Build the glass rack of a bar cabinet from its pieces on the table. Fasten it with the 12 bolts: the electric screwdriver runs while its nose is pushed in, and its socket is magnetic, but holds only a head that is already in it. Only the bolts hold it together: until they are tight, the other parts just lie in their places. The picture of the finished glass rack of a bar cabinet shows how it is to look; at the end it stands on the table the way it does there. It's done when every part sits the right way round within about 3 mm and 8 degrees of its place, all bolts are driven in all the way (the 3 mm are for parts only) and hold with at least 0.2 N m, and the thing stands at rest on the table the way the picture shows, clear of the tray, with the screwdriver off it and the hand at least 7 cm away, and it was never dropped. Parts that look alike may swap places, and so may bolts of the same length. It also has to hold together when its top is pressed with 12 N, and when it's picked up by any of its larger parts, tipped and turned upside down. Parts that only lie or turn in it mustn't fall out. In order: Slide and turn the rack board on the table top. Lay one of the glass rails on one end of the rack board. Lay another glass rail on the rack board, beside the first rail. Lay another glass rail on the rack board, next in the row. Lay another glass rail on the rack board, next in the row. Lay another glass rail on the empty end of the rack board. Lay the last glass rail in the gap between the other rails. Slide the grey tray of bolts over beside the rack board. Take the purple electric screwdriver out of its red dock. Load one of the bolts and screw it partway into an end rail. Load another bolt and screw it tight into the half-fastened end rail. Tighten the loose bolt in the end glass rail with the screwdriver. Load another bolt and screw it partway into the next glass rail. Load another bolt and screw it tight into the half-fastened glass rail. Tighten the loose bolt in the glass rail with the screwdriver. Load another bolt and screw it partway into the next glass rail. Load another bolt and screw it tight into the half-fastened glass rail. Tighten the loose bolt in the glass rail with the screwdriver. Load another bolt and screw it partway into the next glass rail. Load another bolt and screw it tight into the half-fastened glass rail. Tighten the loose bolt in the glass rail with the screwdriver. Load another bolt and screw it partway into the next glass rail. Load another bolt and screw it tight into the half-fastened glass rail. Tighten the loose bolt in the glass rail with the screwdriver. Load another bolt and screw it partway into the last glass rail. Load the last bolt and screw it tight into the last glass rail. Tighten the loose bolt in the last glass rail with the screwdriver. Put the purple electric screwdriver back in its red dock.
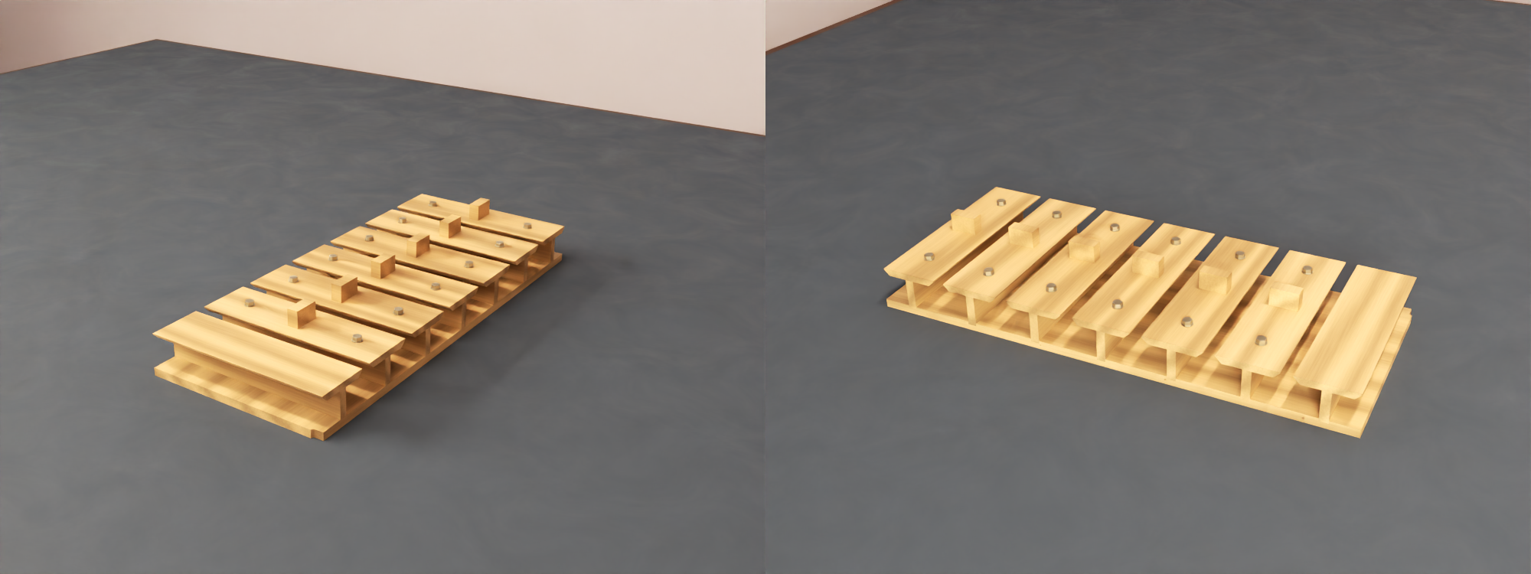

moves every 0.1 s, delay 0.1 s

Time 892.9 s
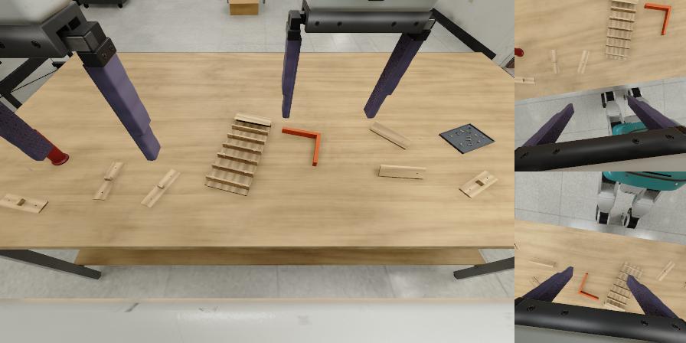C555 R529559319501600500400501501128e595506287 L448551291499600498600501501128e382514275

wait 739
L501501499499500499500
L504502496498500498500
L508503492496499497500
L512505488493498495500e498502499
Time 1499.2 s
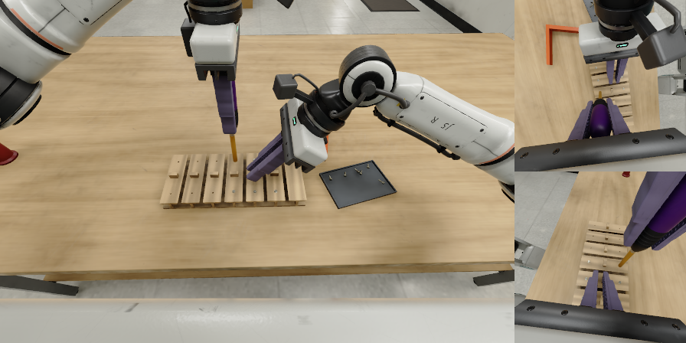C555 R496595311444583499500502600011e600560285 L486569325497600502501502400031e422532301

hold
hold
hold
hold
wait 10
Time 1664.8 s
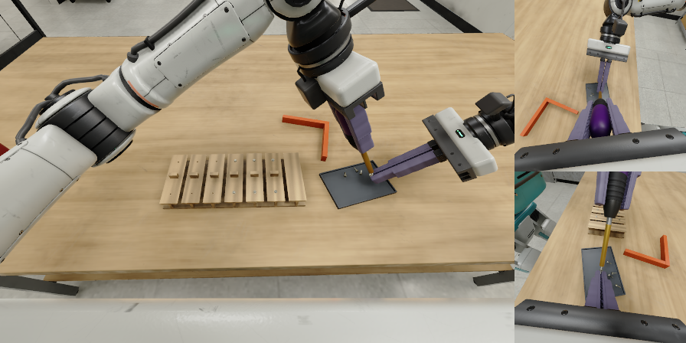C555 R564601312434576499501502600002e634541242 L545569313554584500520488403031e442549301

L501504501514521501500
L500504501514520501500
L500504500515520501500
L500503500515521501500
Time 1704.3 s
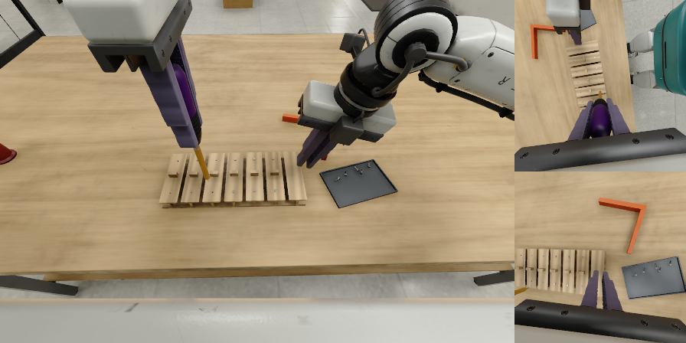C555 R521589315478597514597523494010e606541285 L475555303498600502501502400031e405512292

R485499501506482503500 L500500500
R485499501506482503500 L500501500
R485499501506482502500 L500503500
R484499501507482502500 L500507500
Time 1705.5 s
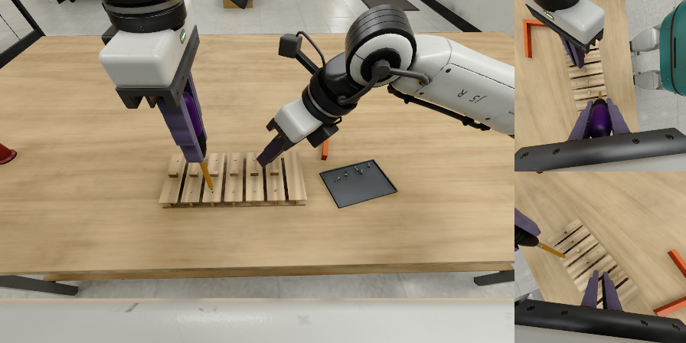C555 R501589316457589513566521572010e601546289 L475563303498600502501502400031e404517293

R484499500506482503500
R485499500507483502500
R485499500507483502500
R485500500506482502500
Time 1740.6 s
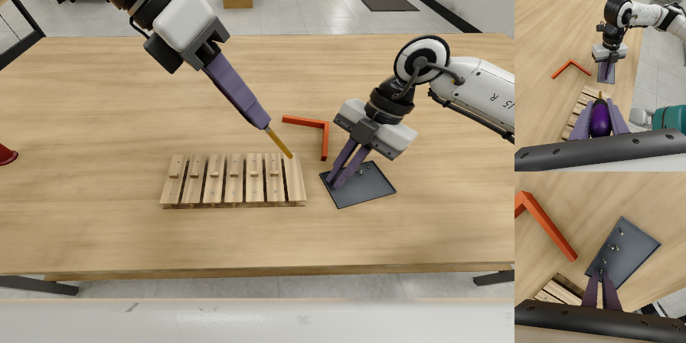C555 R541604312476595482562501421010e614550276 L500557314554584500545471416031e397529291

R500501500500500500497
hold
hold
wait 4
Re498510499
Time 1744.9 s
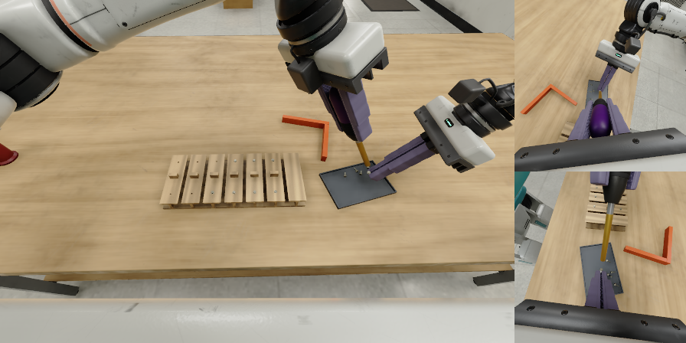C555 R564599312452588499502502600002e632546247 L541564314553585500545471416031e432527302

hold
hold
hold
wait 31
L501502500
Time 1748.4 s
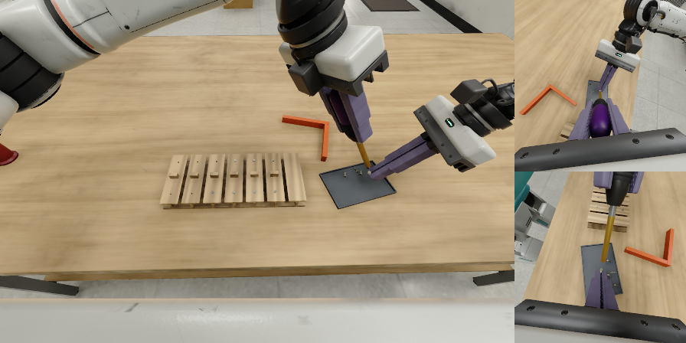C555 R564599312452588498501502600002e632546248 L541564314554584500545471416031e432527302

L502505500
L504508499
L505509499
L506509500
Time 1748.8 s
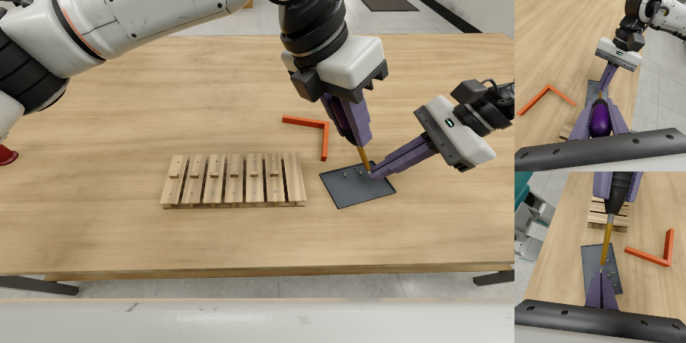C555 R564599312452588498501502600002e632546248 L543567314553585499545471416031e433528302

L505507500
R500499500 L503505500
L502502500501502500500
L501500500506510500500
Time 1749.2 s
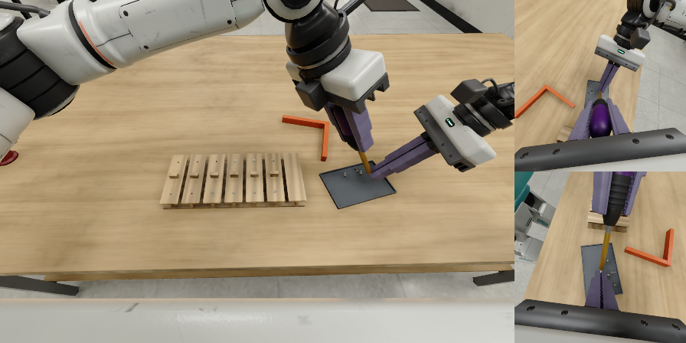C555 R564599312452588498501502600002e632546248 L545570314554584500544472415031e434530303

L500500500511517500500
L500500500514520500500
L500500500514521500500
L500499500514521500500
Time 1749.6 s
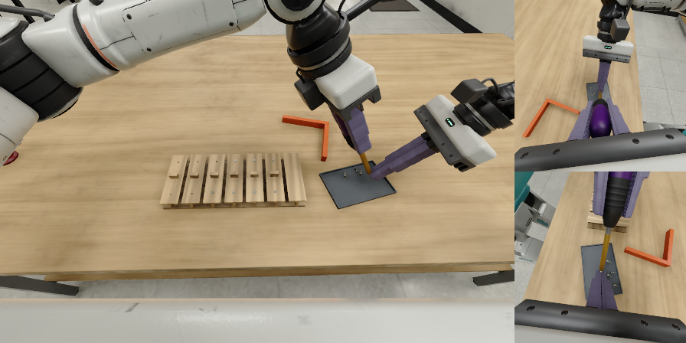C555 R564599312452588499501502600000e632546248 L545570314553585500518489402031e435531303

L500499500514520500500
L500499500513520500500
L500499500513520500500
L500499500514521500500
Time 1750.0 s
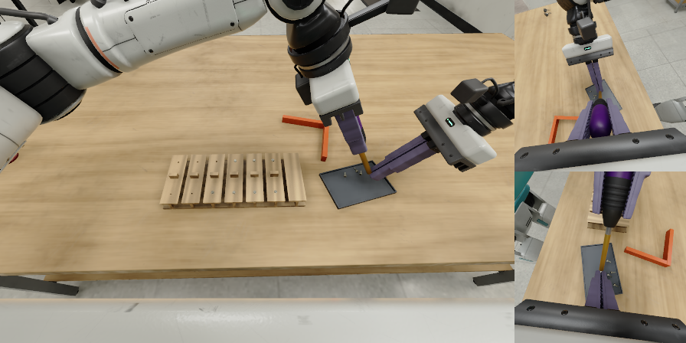C555 R564599312452588498500502600000e631546248 L545570314554584501487510401031e435532303

L500499500514521499500
L500499500514520499500
L500499500512518500500
L501499500507511500500
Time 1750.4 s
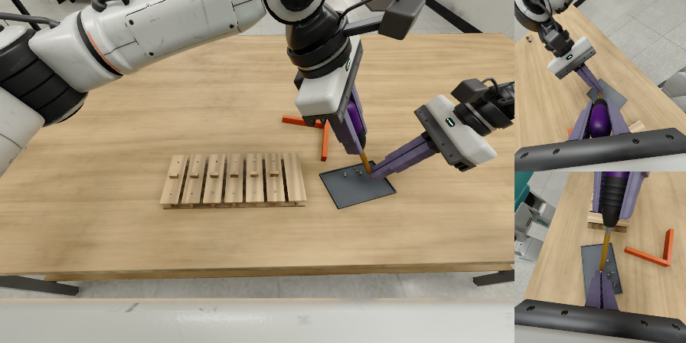C555 R564599312452588498500502600001e632546248 L545570314554584502461527412031e435533303

L501500500502502500500
L500500500494491500500
L500500500489482499500
L500500500487479499500
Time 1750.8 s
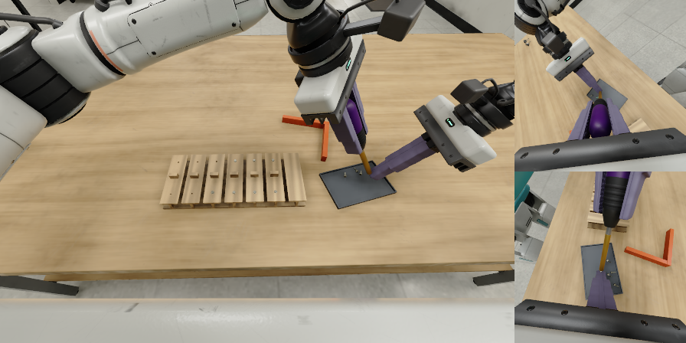C555 R564599312452588499501502600000e632546248 L545570314554584502468523408031e435533303

L500499500486479500500
L500500500486479500500
L500500500487479500500
L500500500487480500500
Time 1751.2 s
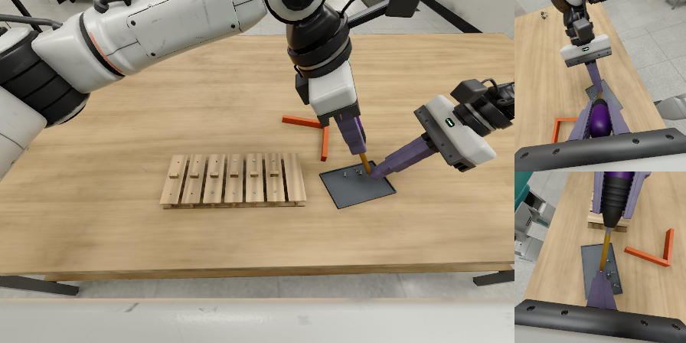C555 R564599312452588498501502600000e632546248 L545570314554584501495505400031e435533303

L501499500486480500500
L501500500486479500500
L500500499487479500500
L500500499487479500500
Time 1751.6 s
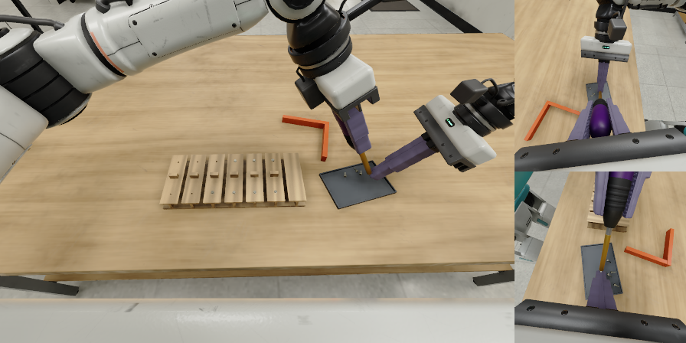C555 R564599312452588499501502600000e632546248 L545570314553585500526484405031e436533303

L500499500488482500500
L500499500492489500500
hold
hold
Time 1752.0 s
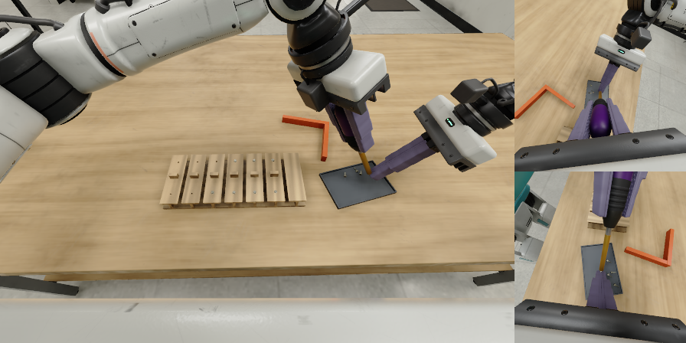C555 R563599312452588498500502600000e632546248 L545570314553585499546471416031e436533303

hold
Le522557495
hold
L500502501
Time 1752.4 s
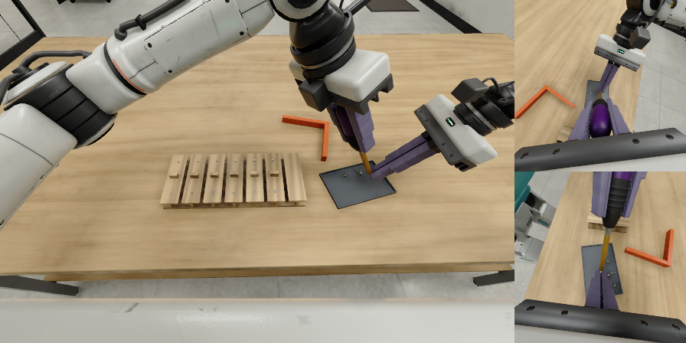C555 R564598312452588498500502600002e632546248 L545570313553585500546472416031e439542302

L499500500
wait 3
L500499500
hold
hold
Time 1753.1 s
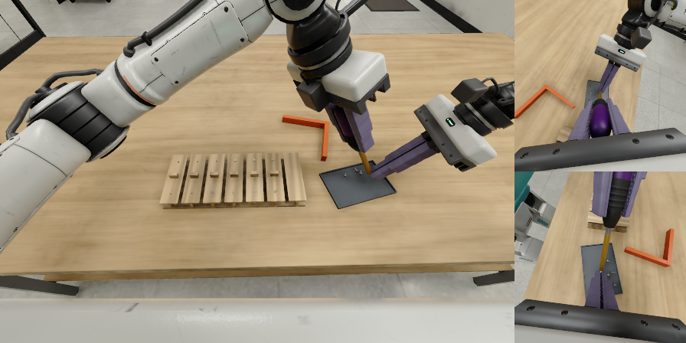C555 R564599312452588498500502600002e632546248 L545570314553585500545471416031e441547302

R500501500500500500515
R500501500500500500509
hold
hold
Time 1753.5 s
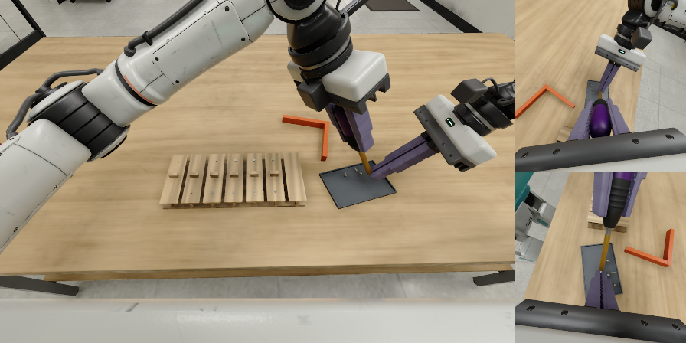C555 R564599312452588498500502600004e632546248 L545570314553585500545471416031e441547301

hold
L498496500
L495492500
R499498499 L488486500501501500500
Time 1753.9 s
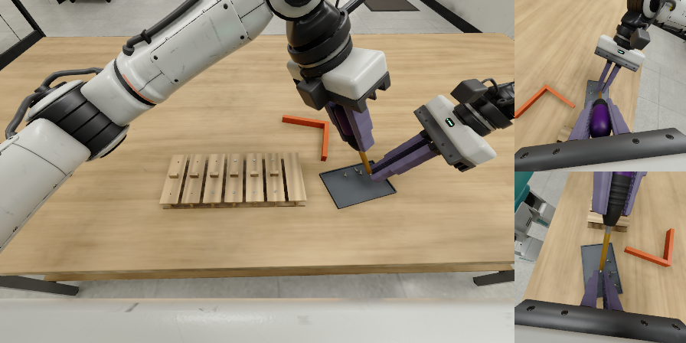C555 R564599312452588498500502600011e631546248 L544569314553585499545471416031e441547302

R498496499 L481481501501502502500
R493489500 L471480503502504505500
R486483500 L461483505503506508500
R474482500 L453488507505509511500
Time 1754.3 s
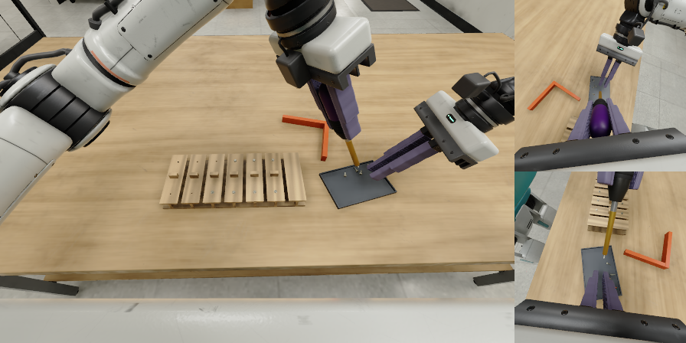C555 R561595312452588498501502600011e631546248 L534562315549587499543475413031e437543302

R463485499500500501500 L449492508505511513500
R456492499500500502500 L448494509505512514500
R452497499500500502500 L449495509505512514500
R449499498500499502500 L449496509504512514500
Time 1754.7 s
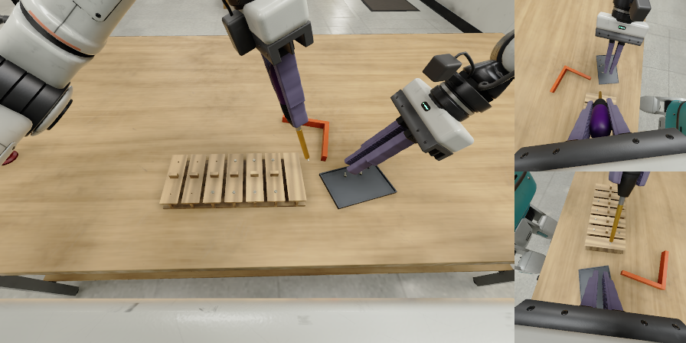C555 R545590312451587498500502600011e627549257 L512559318532595500531490405031e429536302

R449499498501500502500 L449497509503512514500
R449500499501500502500 L449497509503512514500
R450500499500500502500 L450498509502513514500
R450499499500500502500 L454501508501512513500
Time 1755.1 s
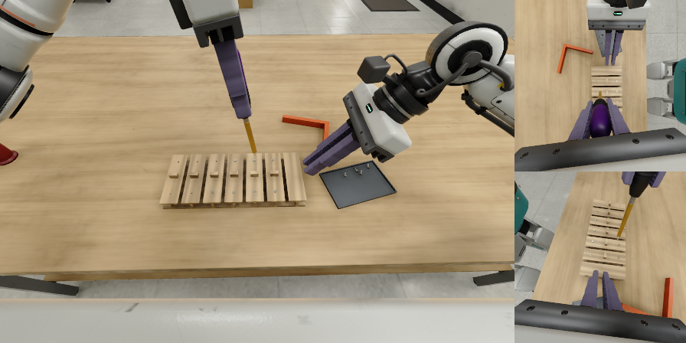C555 R523590312449586498500502600011e617554271 L490557322512599501514499401031e421531301

R450499498500500503500 L461505506501510510500
R449499498 L474510504501506507500
R450500499500500502500 L487514502500503504500
R454501499501500502500 L495513501500501502500
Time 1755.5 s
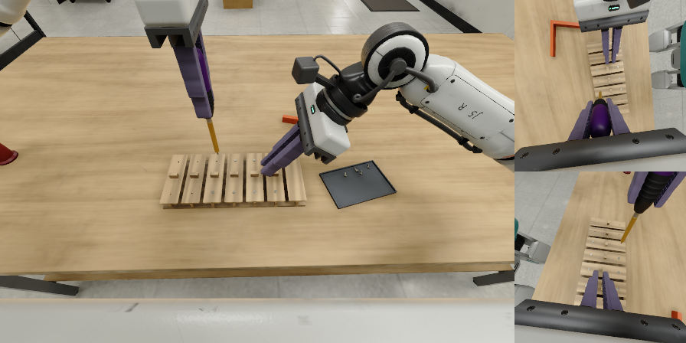C555 R500590311447585498500502600011e603558283 L476561325499600501501501400031e414526299

R461502499501501502500 L498509501
R473504499 L500504500
R485507500500500501500
R494509499
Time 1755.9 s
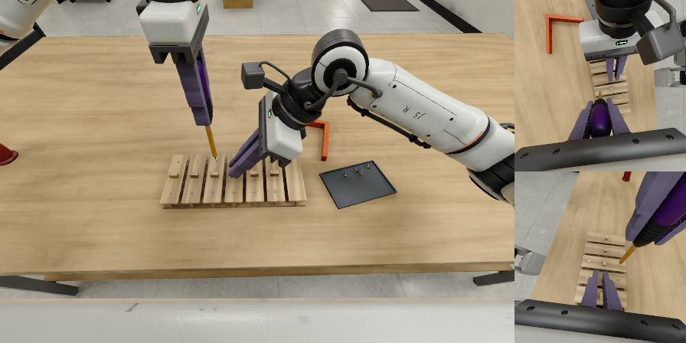C555 R485592311445584498500502600011e589560291 L475565325497600501501501400031e412529298

R499509500
R501507500
R500505500
hold
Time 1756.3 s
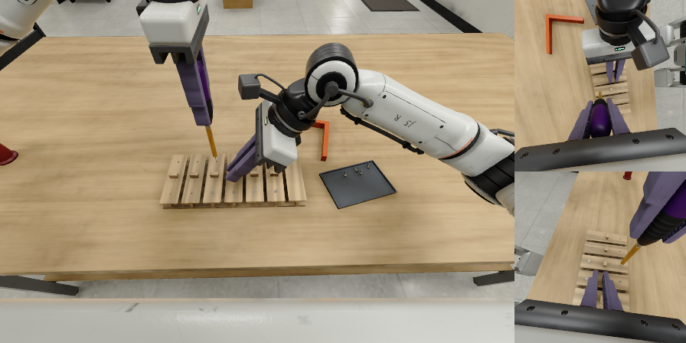C555 R485595311445583498500502600011e590561290 L475564325498600501501501400031e412529298

R500502500
hold
hold
Re497509498
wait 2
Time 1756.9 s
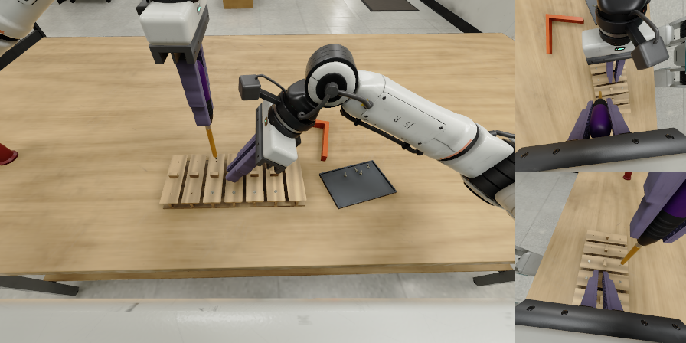C555 R485595311445583498500502600011e589563290 L475564325498600501501501400031e412529298

hold
hold
hold
hold
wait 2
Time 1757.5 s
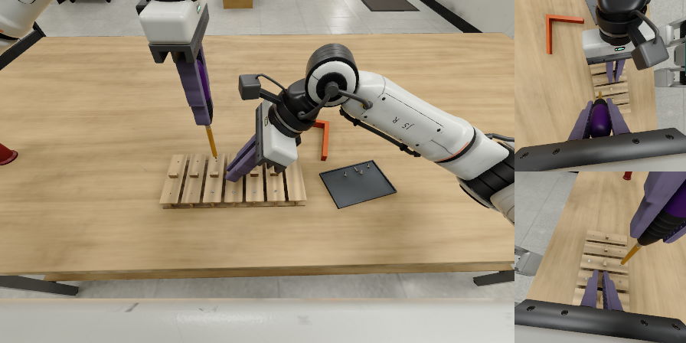C555 R485595311445583499500502600011e589563290 L475564325498600501501501400031e412528298

hold
hold
hold
hold
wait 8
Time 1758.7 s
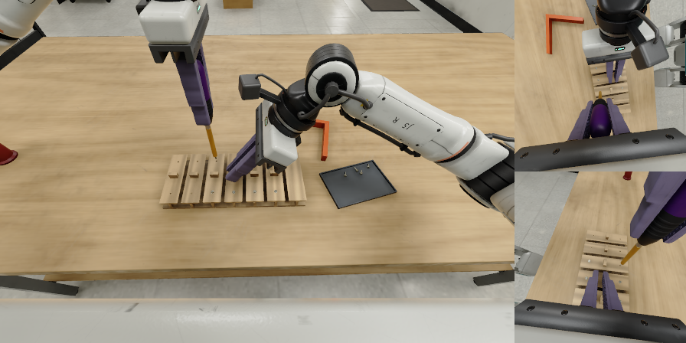C555 R485595311445583499500502600011e589563290 L475564325498600501501501400031e412528298

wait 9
L500501500
L500502500
L499503500
L499503500
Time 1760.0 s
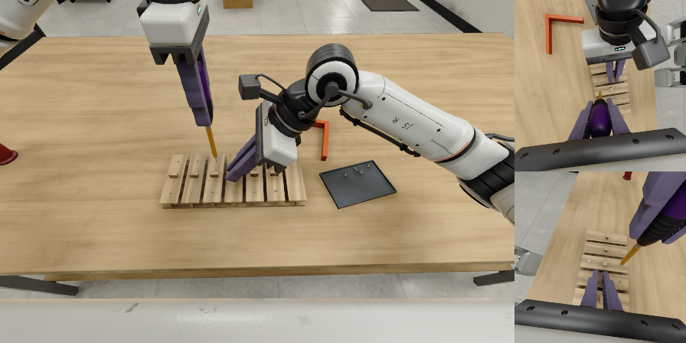C555 R485595311445583498500502600011e589563290 L475565325498600501501501400031e412529298

L500503500
L500502500
L500502500
L500502500
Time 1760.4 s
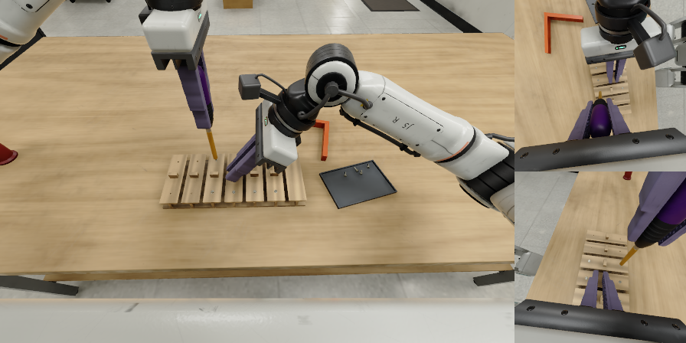C555 R485595311445583498500502600011e589563290 L475566325498600501501501400031e412530298

hold
L500500500
hold
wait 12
L500501500
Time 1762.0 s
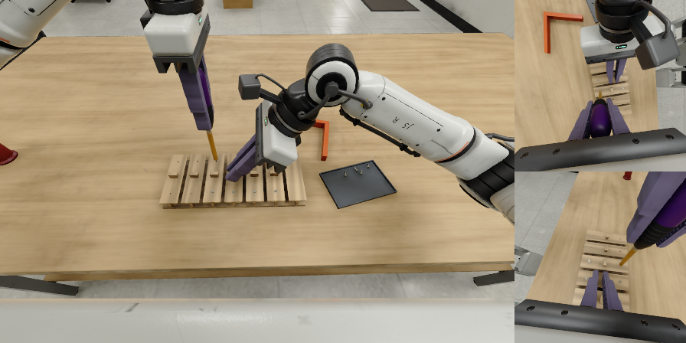C555 R485595311445583498500502600011e589563290 L475567325498600501501501400031e412530298

L500503500
L500504500
L500503500
L500504500
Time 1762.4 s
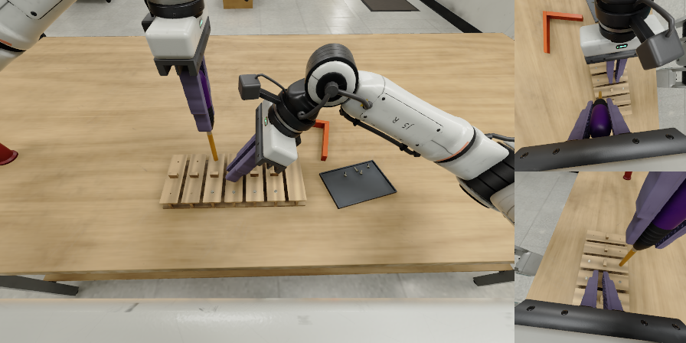C555 R485595311445583499500502600011e589563290 L475568325498600502501502400031e412531298

L500505500
L500505500
L500505500
hold
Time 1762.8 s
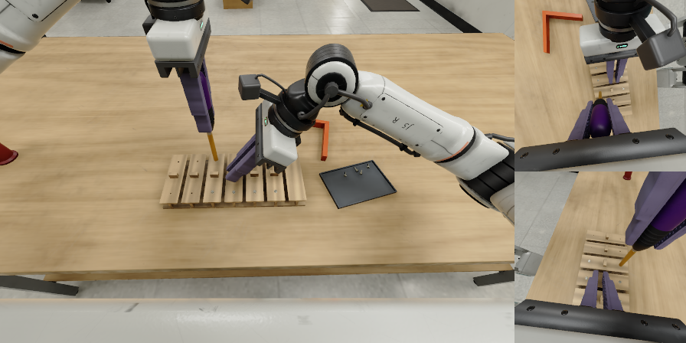C555 R485595311445583499500502600011e589563290 L475569325497600502501502400031e412531298

hold
hold
hold
hold
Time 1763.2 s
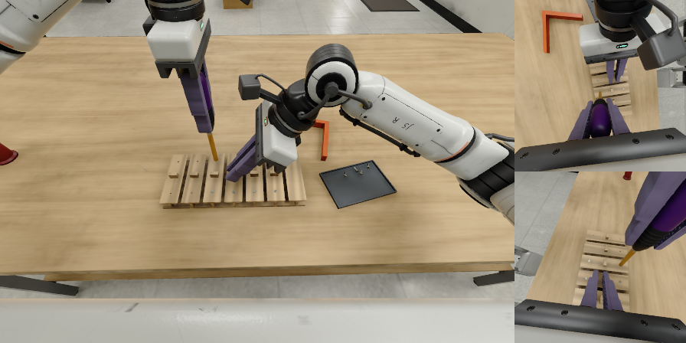C555 R485595311445583499500502600011e589563290 L475569325497600502501502400031e412531298

hold
hold
hold
hold
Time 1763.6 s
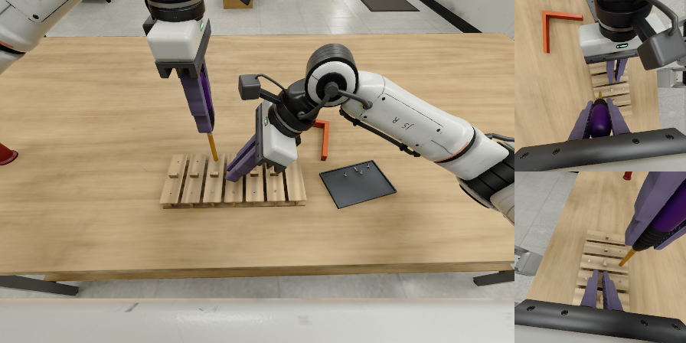C555 R485595311445583499500502600011e589563290 L475569325497600502501502400031e412531298

hold
hold
hold
L500501500
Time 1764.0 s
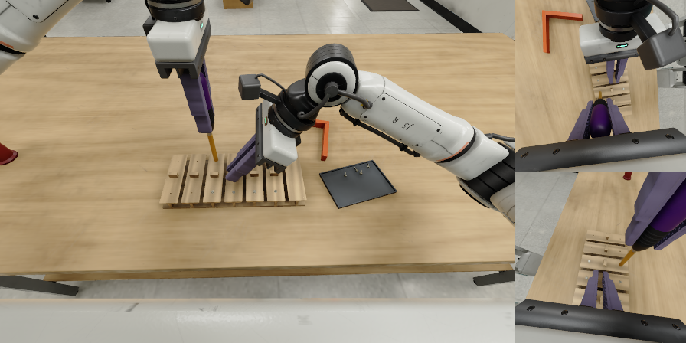C555 R485595311445583499500502600011e589563290 L475569325497600502501502400031e411531298

L500500500
L500500500
hold
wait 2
Le502506501
